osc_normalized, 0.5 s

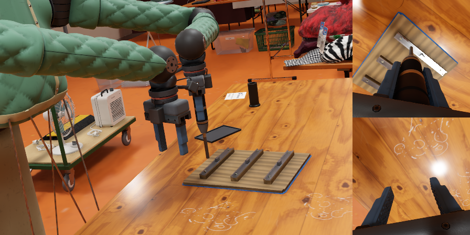R 660 -191 201, 0 0 -100, 94 -34 0, 60. L 628 95 193, 0 1 -100, -34 94 0, 35. Camera 1190 -1274 635, -41 87 -29, 91 38 -15

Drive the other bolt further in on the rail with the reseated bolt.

[-0.004, -0.007, 0.001, 0.004, 0.000, -0.001, -0.09, -0.038, -0.223, -0.010, 0.000, 0.000, -0.001, 1.00]
